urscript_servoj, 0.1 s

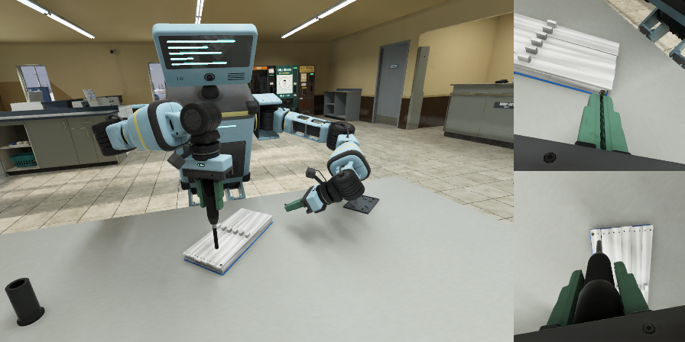R joints 123 12 -80 67 -92 101 91, 600 -61 204, 0 1 -100, -59 -81 0, 34. L joints 106 45 -93 77 -38 89 -107, 469 196 84, -56 -65 -51, -76 65 0, 2. Torso joints 365. Base. Camera 1173 -84 474, -92 23 -32, 25 97 -4
servoj([2.1415, 0.2112, -1.3946, 1.1746, -1.6008, 1.7544, 1.5925]) # right
rq_move(176) # right
servoj([1.8550, 0.7868, -1.6271, 1.3353, -0.6684, 1.5582, -1.8611]) # left
rq_move(251) # left
set_torso([0.365])
set_base([0.000, 0.000, 0.0000])

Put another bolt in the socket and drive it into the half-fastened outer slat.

servoj([2.1518, 0.2266, -1.3778, 1.2814, -1.5763, 1.7772, 1.6879]) # right
rq_move(254) # right
servoj([1.7904, 0.6535, -1.5737, 1.2197, -0.5659, 1.5756, -1.8486]) # left
rq_move(255) # left
